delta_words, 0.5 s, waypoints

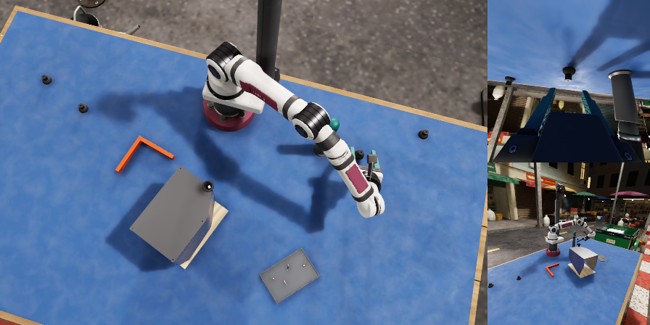R 346 1245 423, 13 61 78, -99 0 16, 52. Camera 1307, -1 95 30, 100 1 0

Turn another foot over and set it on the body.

R right 4 down 4 away 5 tipaway 1 cw 3
